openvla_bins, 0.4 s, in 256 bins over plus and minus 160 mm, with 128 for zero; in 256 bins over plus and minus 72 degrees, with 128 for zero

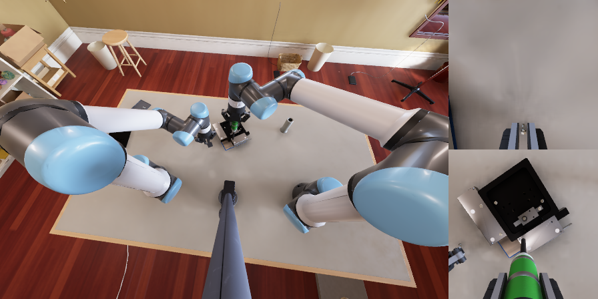R 53 -138 745, 0 40 92, 99 11 -5, 31. L -105 -50 895, 1 42 91, -92 35 -16, 8. Camera 842, 0 -42 -91

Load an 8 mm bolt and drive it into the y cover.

128 130 132 128 128 128 1 128 128 128 128 128 128 27
